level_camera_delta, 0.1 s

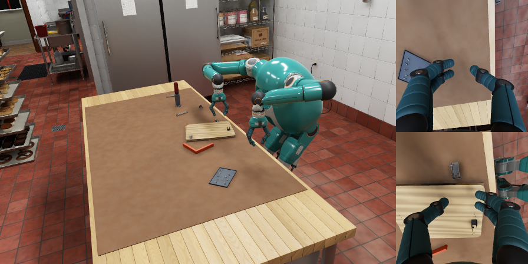R 82 827 1905, 0 100 0, 100 0 10, 49, tips 0 -34 145, 12 32 147, -12 32 147. L 248 776 1391, 0 100 0, 100 0 7, 29, tips 0 24 145, 12 -22 146, -12 -23 146. Base. Camera 1669, -3 45 89, 100 7 0

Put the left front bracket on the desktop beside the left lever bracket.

R493504528500500500501t500500500i500500500m500500500 L500500500500500500500t500500500i500499500m500500500 B500500500
